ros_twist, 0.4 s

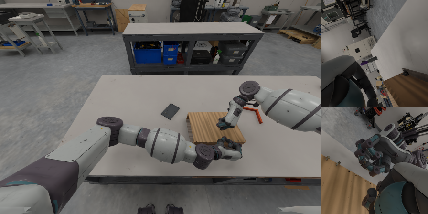R 515 -350 131, 15 38 -91, -91 41 2, 0, tips 47 77 128, 30 53 82, 8 50 81. L 421 -397 128, 80 -54 -25, 56 82 3, 0, tips 25 -50 132, 28 -66 134, 9 -54 85. Base. Head 0 50. Camera 175 -1 712, 64 0 -77, 0 -100 0

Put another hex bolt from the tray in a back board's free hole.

right_twist: {linear: {x: 0.000, y: 0.000, z: 0.000}, angular: {x: 0.00, y: 0.00, z: 0.00}}
right_gripper: {position: 0.000}
right_thumb: {thumb_x: 0.000, thumb_y: 0.000, thumb_z: 0.000}
right_index: {index_x: 0.000, index_y: 0.000, index_z: 0.000}
right_middle: {middle_x: 0.000, middle_y: 0.000, middle_z: 0.000}
left_twist: {linear: {x: 0.020, y: -0.020, z: -0.043}, angular: {x: 0.00, y: -0.01, z: -0.01}}
left_gripper: {position: 0.001}
left_thumb: {thumb_x: 0.000, thumb_y: 0.000, thumb_z: 0.000}
left_index: {index_x: 0.000, index_y: 0.000, index_z: 0.000}
left_middle: {middle_x: 0.000, middle_y: 0.000, middle_z: 0.000}
cmd_vel: {linear: {x: 0.000, y: 0.000}, angular: {z: 0.000}}
head: {pan: 0.00, tilt: 0.00}
